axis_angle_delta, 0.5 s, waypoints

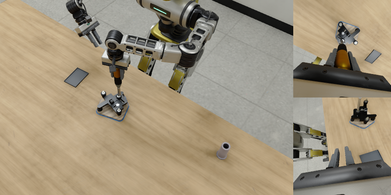R 350 -204 175, 1 62 -78, 100 -1 1, 18. L 478 39 220, 0 1 -100, 35 -94 -1, 33. Base. Camera 1108 647 1228, -49 -34 -80, -60 80 2

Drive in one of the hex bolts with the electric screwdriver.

right position: 0.0 0.0 0.0; rotation: 0.95 -0.30 -0.10 0.3
left position: 0.1 -0.1 -0.1; rotation: -0.98 -0.19 -0.10 0.8; gripper: 2.3
base: 0.0 0.0 0.0
